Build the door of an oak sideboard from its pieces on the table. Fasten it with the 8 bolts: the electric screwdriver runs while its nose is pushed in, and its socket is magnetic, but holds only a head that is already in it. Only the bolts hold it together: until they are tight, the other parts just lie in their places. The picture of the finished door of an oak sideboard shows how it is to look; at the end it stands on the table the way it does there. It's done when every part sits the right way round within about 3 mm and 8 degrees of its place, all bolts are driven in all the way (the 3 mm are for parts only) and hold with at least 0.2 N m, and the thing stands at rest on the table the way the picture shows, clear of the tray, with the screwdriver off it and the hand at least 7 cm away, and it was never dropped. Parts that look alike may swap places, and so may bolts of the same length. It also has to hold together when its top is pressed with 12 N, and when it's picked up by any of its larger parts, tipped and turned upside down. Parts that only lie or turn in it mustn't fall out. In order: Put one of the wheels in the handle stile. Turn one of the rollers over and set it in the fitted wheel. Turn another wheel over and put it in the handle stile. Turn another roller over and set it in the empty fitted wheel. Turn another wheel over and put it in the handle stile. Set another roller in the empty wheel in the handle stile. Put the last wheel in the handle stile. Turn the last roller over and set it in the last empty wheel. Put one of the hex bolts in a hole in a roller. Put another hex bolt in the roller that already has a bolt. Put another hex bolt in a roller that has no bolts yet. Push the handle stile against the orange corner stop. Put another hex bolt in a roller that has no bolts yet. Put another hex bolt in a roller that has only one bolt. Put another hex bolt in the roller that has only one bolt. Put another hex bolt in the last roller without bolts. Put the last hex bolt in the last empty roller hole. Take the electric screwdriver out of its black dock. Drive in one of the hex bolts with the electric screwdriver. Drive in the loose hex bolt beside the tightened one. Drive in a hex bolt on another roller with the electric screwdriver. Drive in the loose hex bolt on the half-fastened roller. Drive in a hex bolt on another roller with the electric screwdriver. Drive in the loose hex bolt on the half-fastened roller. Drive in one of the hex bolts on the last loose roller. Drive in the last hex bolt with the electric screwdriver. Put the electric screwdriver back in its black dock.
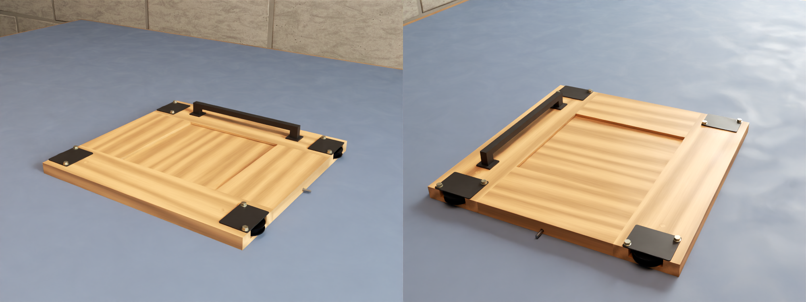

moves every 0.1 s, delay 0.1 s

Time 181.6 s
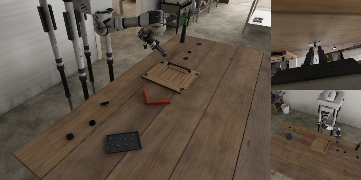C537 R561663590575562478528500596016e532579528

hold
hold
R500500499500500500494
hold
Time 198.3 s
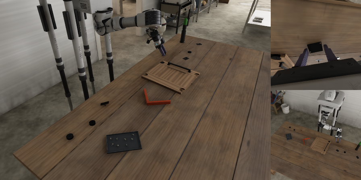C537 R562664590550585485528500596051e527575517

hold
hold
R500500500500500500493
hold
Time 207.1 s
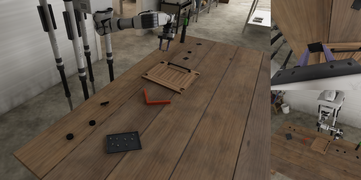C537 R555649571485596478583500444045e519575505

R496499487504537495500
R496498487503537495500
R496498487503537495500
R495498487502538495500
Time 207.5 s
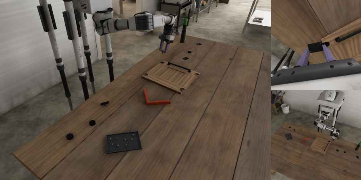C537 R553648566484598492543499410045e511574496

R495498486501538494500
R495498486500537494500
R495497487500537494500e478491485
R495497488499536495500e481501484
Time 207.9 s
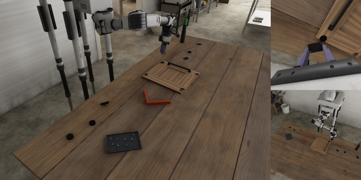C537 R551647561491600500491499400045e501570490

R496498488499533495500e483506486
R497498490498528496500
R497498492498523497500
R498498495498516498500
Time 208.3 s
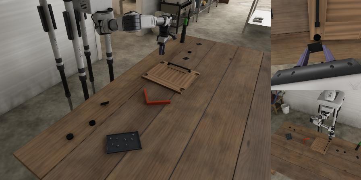C537 R550646556498600501449500414045e496569486

R498499497499510499500
R499500499500505499500
R500500499
hold
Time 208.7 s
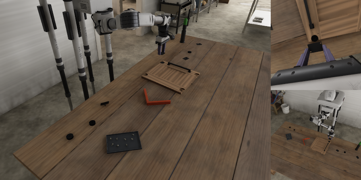C537 R549646555500600500438500422045e494568486

hold
hold
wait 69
R502504500
R505514498
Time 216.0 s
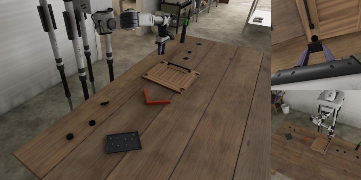C537 R549647555500600500438500422045e494568486

R507522496
R508526495
R507524496
R505520498
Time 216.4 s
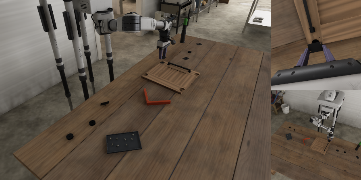C537 R552656553500600500438500422045e497573486

R502514499
R501509500
R500505501
R500504500
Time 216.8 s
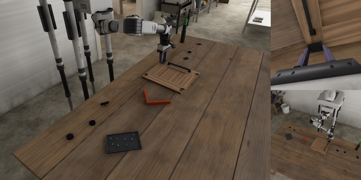C537 R553661553500600500438500422045e499575486

hold
R500502500
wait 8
R500502499
R500502498
hold
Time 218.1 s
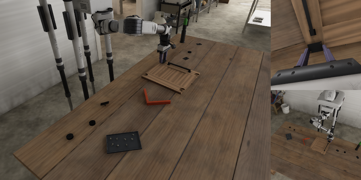C537 R553661553500600500438500422045e498576486

R501501498
R501501499
R501501500
hold
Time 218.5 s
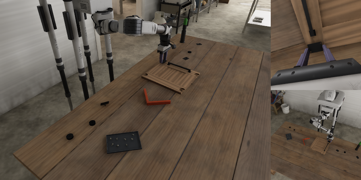C537 R553661553500600500438500422045e499576486

R500501501
R500501502
hold
R499501502
R498501501
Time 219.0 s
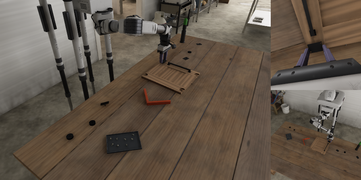C537 R553661553500600500438500422045e499576486

R498501500
R498501500
R498501499
hold
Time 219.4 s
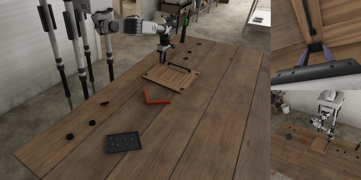C537 R553661553500600500438500422045e498575486

R499501499
R500500499
hold
R501500501
R501500501
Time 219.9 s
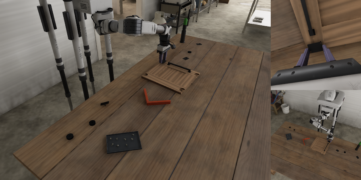C537 R552661553500600500438500422045e498576486

hold
hold
hold
hold
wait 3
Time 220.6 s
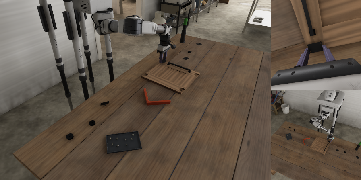C537 R553661553500600500438500422045e498576486

hold
R500502500
R500503499
R500504499
R500504499
hold
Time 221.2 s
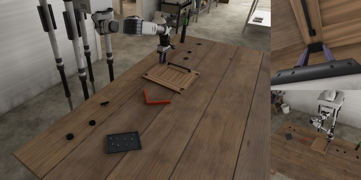C537 R553662553500600500438500422045e499576486

R501502500
hold
R500501500
hold
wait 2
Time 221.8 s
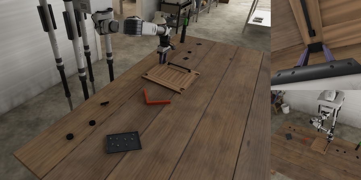C537 R553663552500600500438500422045e499577486

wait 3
R500501500500500500514
R500501500500500500504
hold
hold
R500500500501500500493
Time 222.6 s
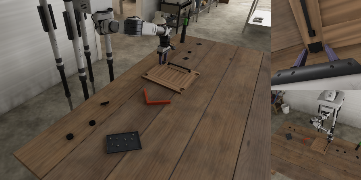C537 R553663552500600500438500422054e499577486

hold
hold
hold
hold
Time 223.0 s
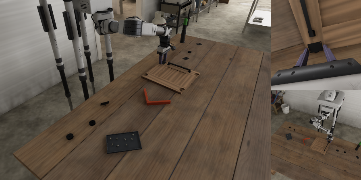C537 R553663552500600501438500422052e499577485

R500500500500500500497
hold
hold
R500500500499500500507
hold
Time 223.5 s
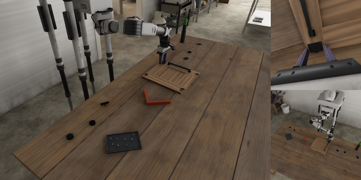C537 R553663552500600501438500422049e499577485

R500500500500500500500
hold
hold
hold
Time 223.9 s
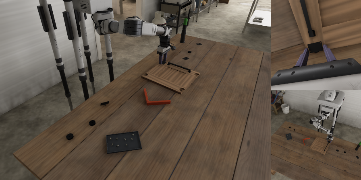C537 R553663552500600500438500422049e499577485

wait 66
R500495500
R500488500500500500493e497497499
R504479504
R509474509502499502500
R520473519503498505500
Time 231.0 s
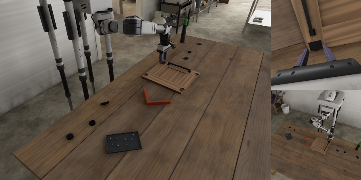C537 R554657553500600500438500422049e499575486

R530476529505498507500
R536485536506497508500
R537495537506497509500
R533502533505497508500
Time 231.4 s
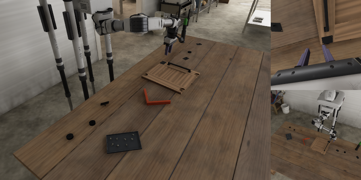C537 R566649565489599508441500419042e513578498

R529506528504498506500
R521506520503498504500
R513505513502499503500
R506503507
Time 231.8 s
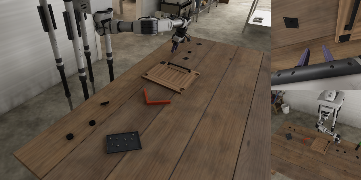C537 R577651576480597512444499417042e523583508

R502502502501500500500
hold
hold
hold
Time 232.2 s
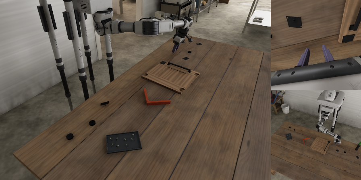C537 R578652577480597513444500417042e523584508

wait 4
B501501500
B503506500
B506514500
B509522500
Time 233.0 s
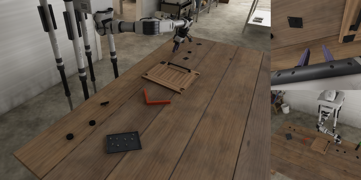C537 R580651578480597514444500417042e526584509

B512529500
B515534501
B517538501
B518541501
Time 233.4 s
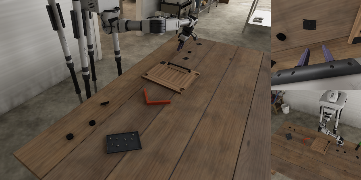C537 R592652586480597513444500417042e538584517

B519542500
B518541500
B517538500
B515534500
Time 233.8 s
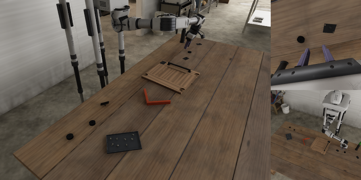C537 R608652596480597513444500417042e554584527

B513529500
B510522500
B506515500
B503507500
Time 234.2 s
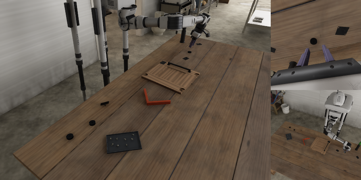C537 R617652602480597513444500417042e563584533

hold
hold
hold
hold
